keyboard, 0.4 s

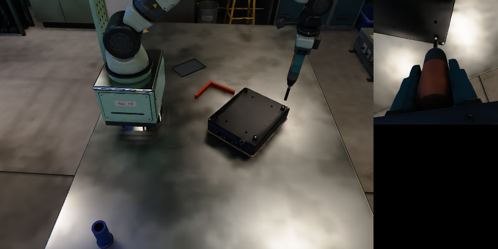R 375 562 847, -1 100 0, 33 0 94, 37. Camera 831, 0 71 71, 100 1 0

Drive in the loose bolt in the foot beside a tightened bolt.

> f20 x37
